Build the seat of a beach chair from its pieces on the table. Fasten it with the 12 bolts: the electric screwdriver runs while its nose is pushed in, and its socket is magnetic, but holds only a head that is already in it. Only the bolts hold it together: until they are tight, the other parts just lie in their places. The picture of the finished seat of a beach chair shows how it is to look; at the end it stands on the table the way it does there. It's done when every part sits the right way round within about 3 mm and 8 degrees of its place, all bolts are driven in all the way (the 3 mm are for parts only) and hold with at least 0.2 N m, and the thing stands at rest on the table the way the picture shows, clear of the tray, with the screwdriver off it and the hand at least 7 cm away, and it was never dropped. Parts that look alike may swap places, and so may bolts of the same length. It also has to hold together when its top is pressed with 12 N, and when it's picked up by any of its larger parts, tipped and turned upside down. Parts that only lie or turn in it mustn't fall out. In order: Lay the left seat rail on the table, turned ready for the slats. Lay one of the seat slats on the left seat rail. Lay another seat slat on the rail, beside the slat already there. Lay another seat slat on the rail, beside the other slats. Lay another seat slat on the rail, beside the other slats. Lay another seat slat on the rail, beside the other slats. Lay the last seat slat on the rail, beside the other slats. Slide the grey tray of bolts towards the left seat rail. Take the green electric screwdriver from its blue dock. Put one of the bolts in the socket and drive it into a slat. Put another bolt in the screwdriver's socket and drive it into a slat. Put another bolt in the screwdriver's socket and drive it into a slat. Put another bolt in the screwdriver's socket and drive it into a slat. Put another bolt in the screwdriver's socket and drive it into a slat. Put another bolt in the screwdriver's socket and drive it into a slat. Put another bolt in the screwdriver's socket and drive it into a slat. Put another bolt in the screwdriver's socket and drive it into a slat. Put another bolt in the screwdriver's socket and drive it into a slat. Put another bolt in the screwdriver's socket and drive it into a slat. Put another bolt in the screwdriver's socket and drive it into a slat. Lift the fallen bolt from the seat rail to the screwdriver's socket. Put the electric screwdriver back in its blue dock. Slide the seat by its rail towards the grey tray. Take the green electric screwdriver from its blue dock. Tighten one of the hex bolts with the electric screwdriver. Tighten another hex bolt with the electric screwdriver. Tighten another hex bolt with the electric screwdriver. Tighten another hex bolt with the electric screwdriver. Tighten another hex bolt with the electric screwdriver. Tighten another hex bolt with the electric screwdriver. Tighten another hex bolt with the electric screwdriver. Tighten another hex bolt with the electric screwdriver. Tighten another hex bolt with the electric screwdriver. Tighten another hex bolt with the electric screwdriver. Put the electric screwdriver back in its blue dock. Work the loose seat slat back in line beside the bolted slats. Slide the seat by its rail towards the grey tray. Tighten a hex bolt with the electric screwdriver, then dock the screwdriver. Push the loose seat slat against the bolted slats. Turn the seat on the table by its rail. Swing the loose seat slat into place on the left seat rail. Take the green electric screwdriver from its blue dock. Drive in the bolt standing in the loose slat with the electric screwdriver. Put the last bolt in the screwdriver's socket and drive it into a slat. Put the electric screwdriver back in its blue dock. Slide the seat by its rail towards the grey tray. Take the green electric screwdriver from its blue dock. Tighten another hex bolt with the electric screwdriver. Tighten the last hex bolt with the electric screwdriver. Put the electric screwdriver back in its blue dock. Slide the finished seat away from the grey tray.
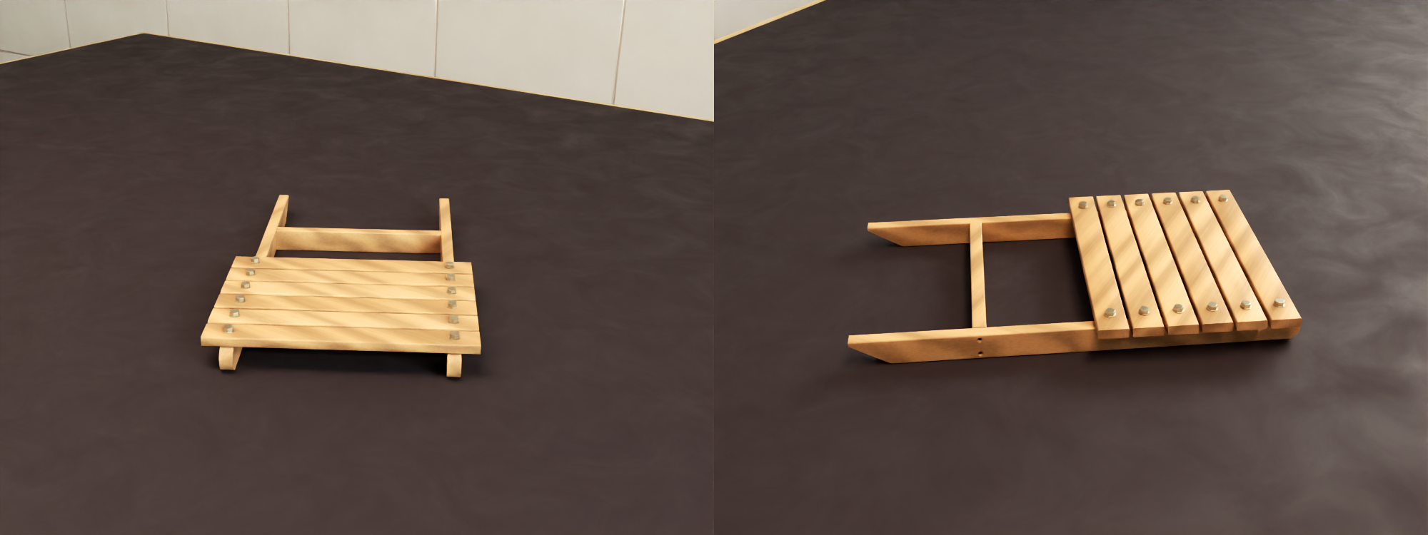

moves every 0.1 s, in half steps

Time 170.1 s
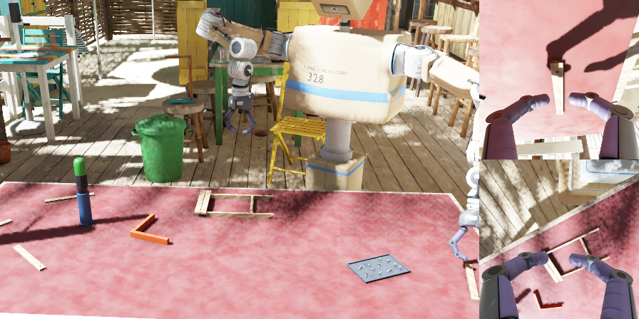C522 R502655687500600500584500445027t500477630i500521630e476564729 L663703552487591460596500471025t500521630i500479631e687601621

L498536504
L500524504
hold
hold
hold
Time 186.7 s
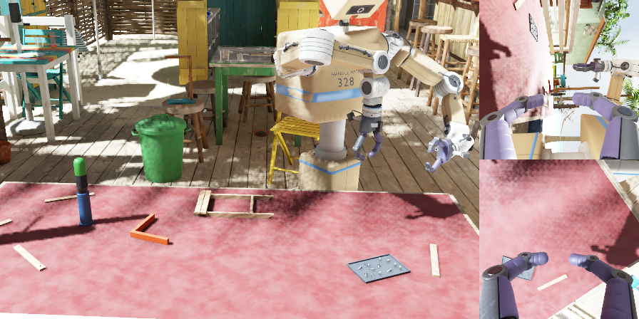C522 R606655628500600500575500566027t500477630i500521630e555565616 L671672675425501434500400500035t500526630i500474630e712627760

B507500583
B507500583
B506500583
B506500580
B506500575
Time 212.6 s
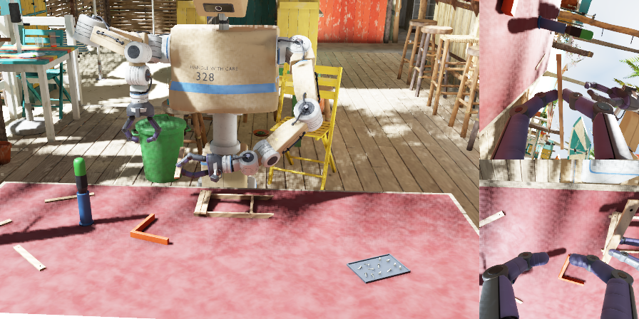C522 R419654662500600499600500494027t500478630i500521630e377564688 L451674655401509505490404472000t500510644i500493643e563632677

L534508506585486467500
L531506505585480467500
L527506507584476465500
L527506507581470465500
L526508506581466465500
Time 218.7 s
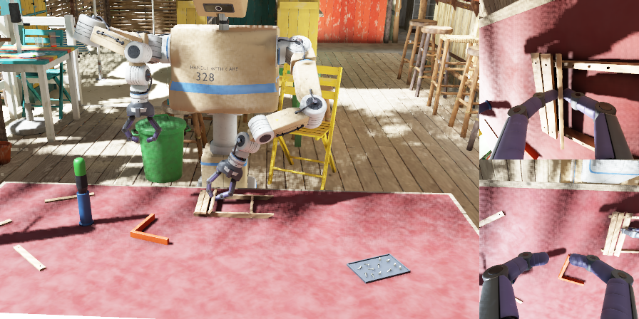C522 R419654662500600499600500494027t500478630i500521630e377564688 L479703658450587503586550495006t500513644i500491643e564629675

Lt500503500
Lt500502500i500495501
Lt500503501i500494502
L504496502t500504501i500493502
L505496501t500504502
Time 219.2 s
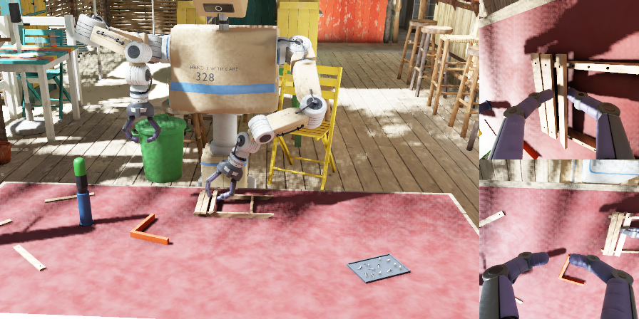C522 R419654662500600499600500494027t500478630i500521630e377564688 L479703658450587503587550495019t500519645i500483645e564629675

L507498500i500496501
L510498501
L513498502
L514496501i500499501
L516492500500498500500
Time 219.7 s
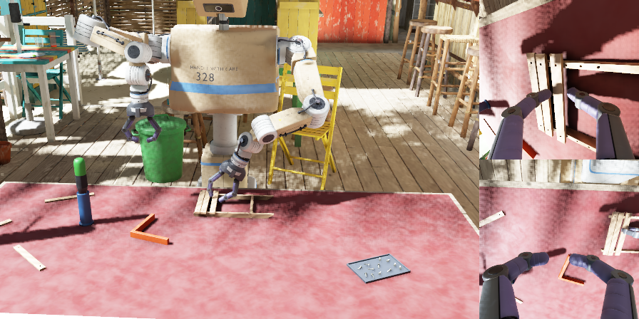C522 R419654662500600499600500494027t500478630i500521630e377564688 L482703658450587503587550495024t500520646i500480646e566629675

L515482498502496499500
L512476497506490499500
L511478498513478499500
L509484499521462500500t500504500i500497500
L510486497531446498500
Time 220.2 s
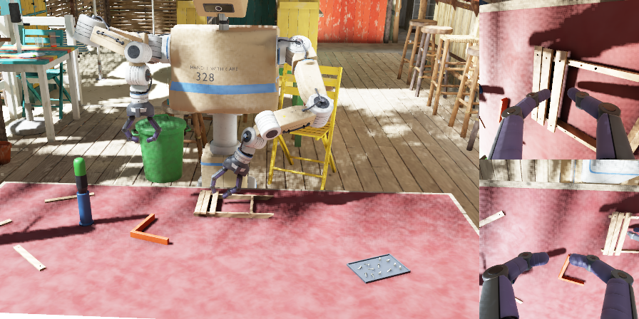C522 R419654662500600499600500494027t500478630i500521630e377564688 L485699657450587503585548520027t500522646i500479647e569628675

L509486495537436500500t500508500i500491500
L508488493540430498500t500507500
L508490491542428497500t500507500i500492500
L506490487542428497500t500508500i500492500
L506494487540428498500t500507500i500492500
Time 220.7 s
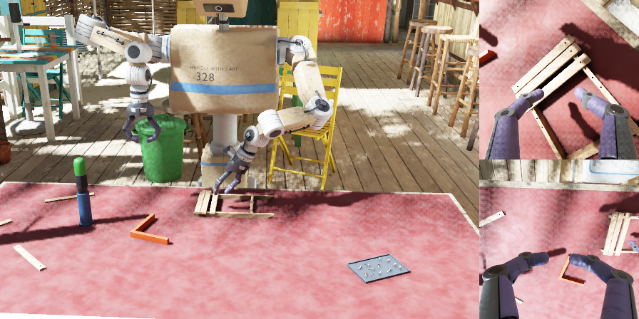C522 R419654662500600499600500494027t500478630i500521630e377564688 L487696654450587503553528580049t500533646i500468647e569631677

L509496488540428498500t500510500i500490500e495504503
L509496488538434499500t500507500
L508500491531446498500t500511500i500489500
L506506494522460499500t500507500
L503510498512476500500t500506500i500493500
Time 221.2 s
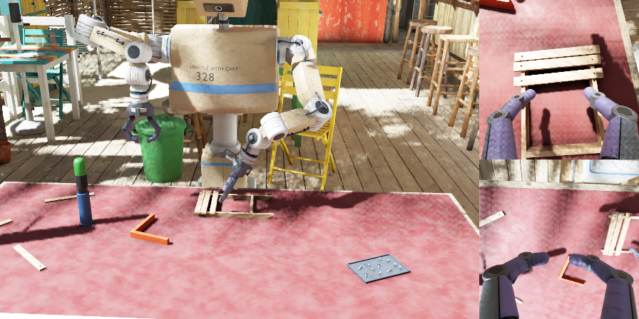C522 R419654662500600499600500494027t500478630i500521630e377564688 L489697651450587503508501600075t500546646i500455647e568633678

L502510499504490500500
L503506501
hold
hold
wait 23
L499500503
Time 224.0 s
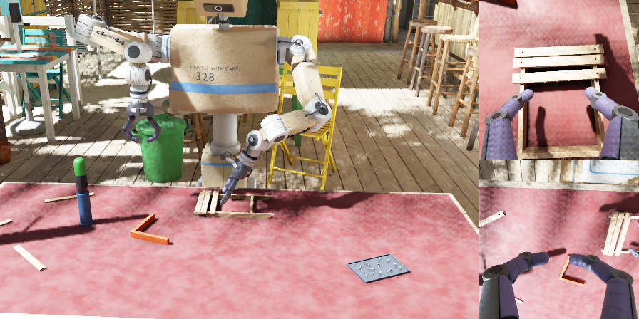C522 R419654662500600499600500494027t500478630i500521630e377564688 L489699651450587503506500600079t500548646i500453647e568634679

L493510504
L487520505
L484522505
L484520505
L485512502
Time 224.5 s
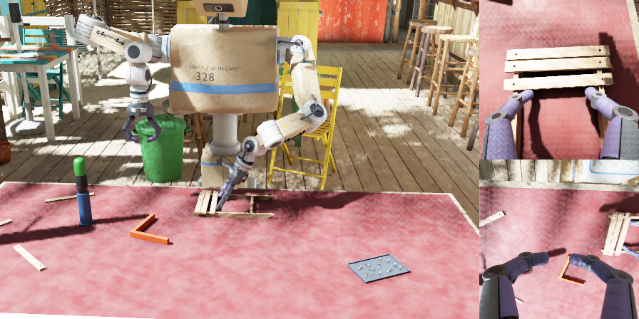C522 R419654662500600499600500494027t500478630i500521630e377564688 L485704652450587503506500600079t500548646i500453647e564635680

L487502501
L489496502
L495496503
hold
hold
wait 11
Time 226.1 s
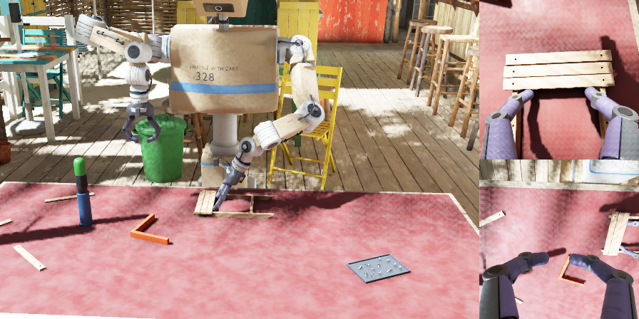C522 R419654662500600499600500494027t500478630i500521630e377564688 L483704652450587503506500600079t500548646i500453647e562635680

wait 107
Lt500499500
R488502503500504500500 L507484500t500497500i500504500
R465508504500510500500 L518462499t500489499i500515499
R439516506500520500500 L519450501496506505500t500483498i500524497
R419524508500530500500 L509452504490518515500t500476496i500533493
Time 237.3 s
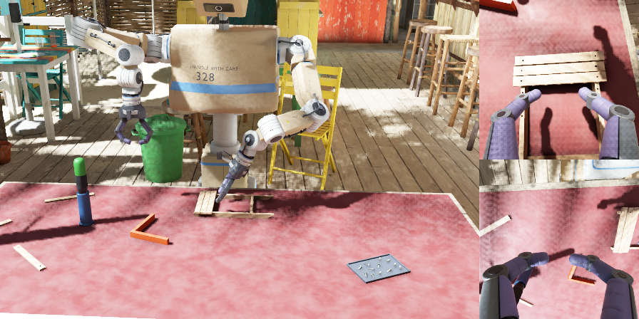C522 R410657663500600500599499484027t500478630i500521630e372566691 L485697651448585502509503600049t500535645i500469646e565634679

R406528508500538500500 L501452506479532528500t500480496
R405528511499544503500 L500448507469544539500t500502501i500493502
R405528511499548503500e454524545 L509446511458552547500
R407528510501552502500 L521450516449554555500t500507503i500487505
R404528509499554503500 L530456520442550559500
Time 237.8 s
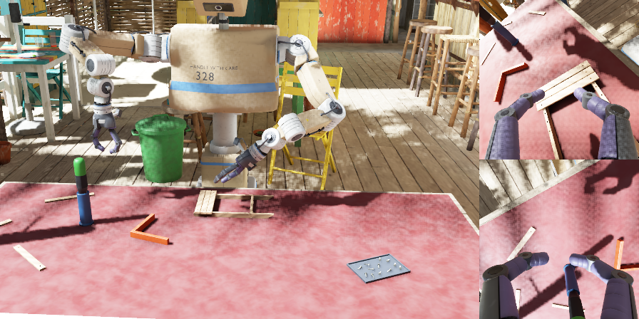C522 R384665665500600500583500445027t500478630i500521630e358573704 L486684654421561504539545581044t500531646i500470647e581635685

R399530510499556503500t500501500i500499500 L536464523436546560500t500500501
R402530506498552501500 L537468525432538558500t500498500i500504499
R405534504498550501500 L540472525430530559500t500491498i500515496
R411544503499546503500 L544474528429524557500t500483495i500524492
R417556504499542503500 L548476530430516554500t500483495i500524492
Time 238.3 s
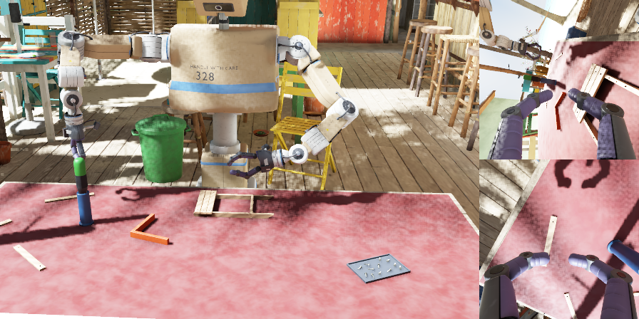C522 R359676666500600500551500414025t500479630i500521630e351581713 L496675660402519506520595525014t500518643i500488642e595638698

R434566506499534503500e499544498 L544478528444508544500t500505502i500491503
R448576507498524501500 L537482525459504533500e520500518
R471576505498512501500e507544484 L524486518477502520500
R488566500498504501500
R499556503
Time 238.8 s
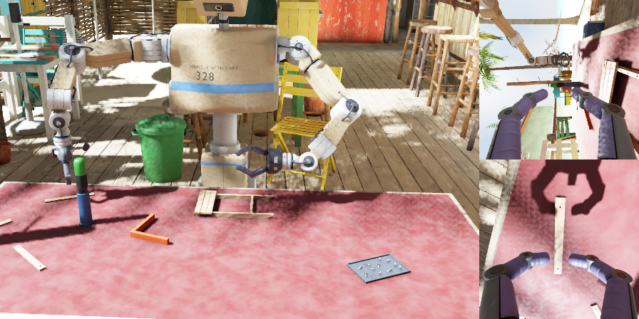C522 R349695667500600501536501407025t500479630i500520630e352592711 L502671664400501506501600500035t500526646i500475646e600637703

R503538501
R503522501
R504508502
hold
hold
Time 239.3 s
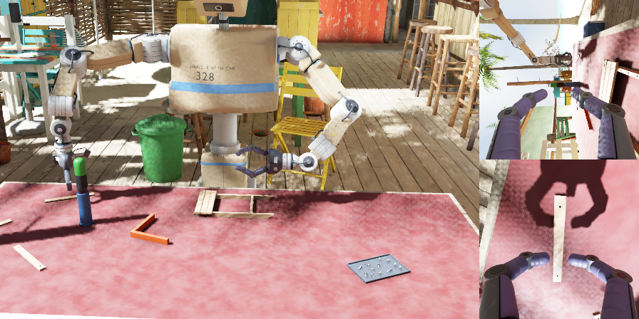C522 R349700668499600500537501407025t500479630i500520630e353595709 L502671664400500506500600500035t500526646i500475647e600638703

hold
hold
L503498501498500501500
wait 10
R501498502
R499512503
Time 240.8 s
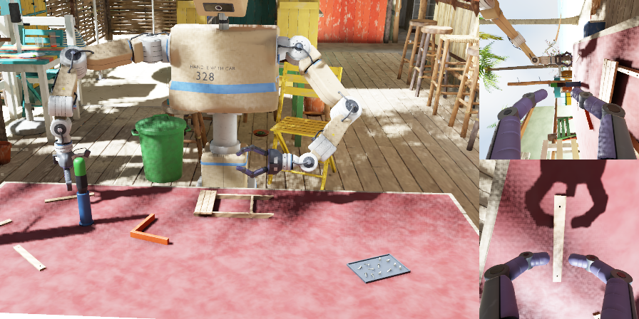C522 R349700667500600500537500407025t500479630i500520630e353595709 L502671664400500506500600500035t500526646i500475647e600638703

R498530504
R498536504
R501532502
R501520502
L502496503
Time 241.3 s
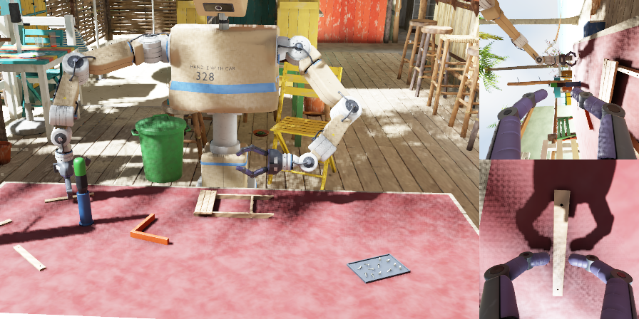C522 R348708668500600501537501407025t500479630i500520630e355600707 L502671664400500506500600500035t500526646i500475647e600638703

R501498502
hold
hold
R504498502
R504502502 L501498502
R502506503
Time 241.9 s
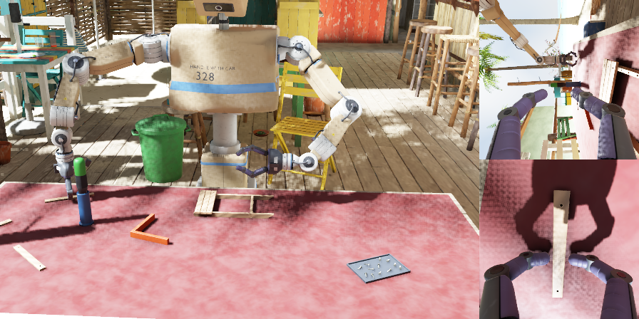C522 R349709668500600500537501407025t500479630i500520630e355600707 L502671664400500506500600500035t500526646i500474647e600638703

R501506502
R501506502
R501504502
R501502502
hold
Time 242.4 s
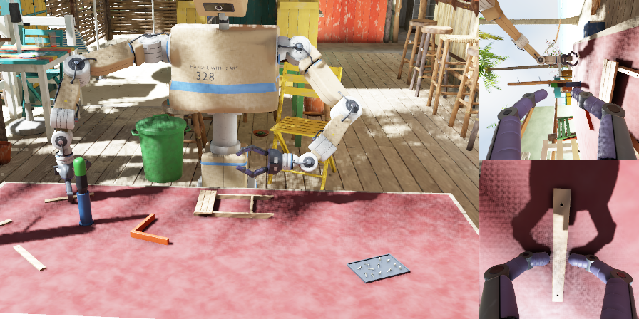C522 R348711668499600500537501407025t500479630i500520630e356602706 L502671664400500506500600500035t500526646i500474647e600638703

hold
Ri500501501
hold
Rt500504501i500496501
hold
Ri500496501
Rt500503500i500495500
R502500503t500503500i500495500
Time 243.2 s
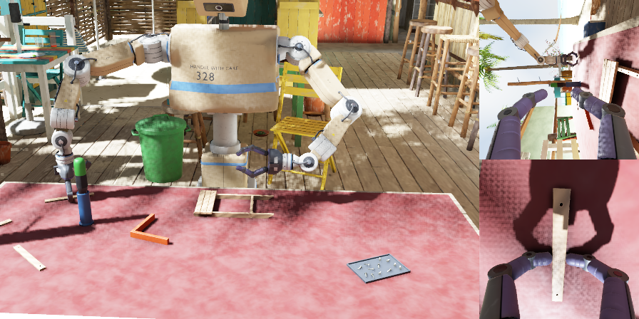C522 R348711668499600500537501407017t500483630i500516630e356602706 L502671664400500506500600500035t500526646i500474647e600638703

Ri500495500
Rt500500499i500497499
Rt500505497i500490495
Rt500510494i500484490
Rt500511494i500483490e499512503
Rt500512494i500482490
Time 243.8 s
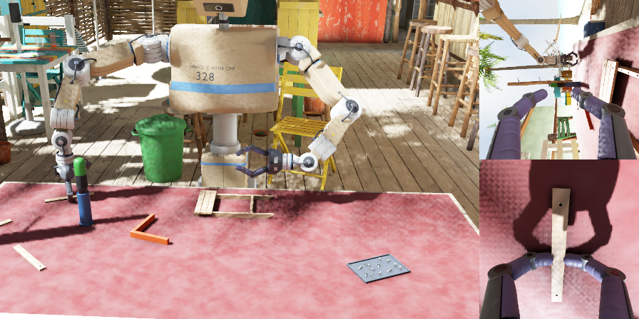C522 R349711668499600500537500407013t500484629i500514629e356602706 L502671664400500506500600500035t500526646i500474647e600638703

hold
Ri500481489
hold
hold
Rt500512493
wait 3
R501494502 L497498502
R499474503 L477498504
